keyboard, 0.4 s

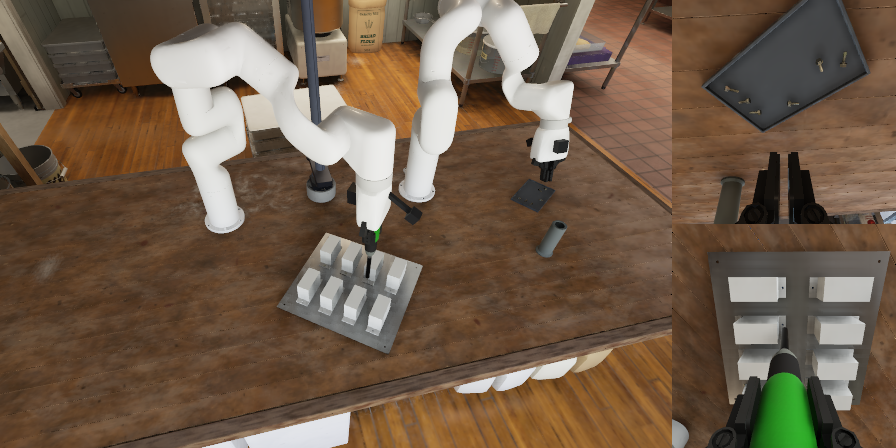R 86 644 613, 4 100 -1, -42 1 -91, 34. L 682 752 971, 11 94 -33, 98 -5 18, 6. Camera 1624, 0 71 70, 100 0 0

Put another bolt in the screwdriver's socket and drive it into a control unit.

R> x34 L> d32 f25 w30 q20 j3 z2
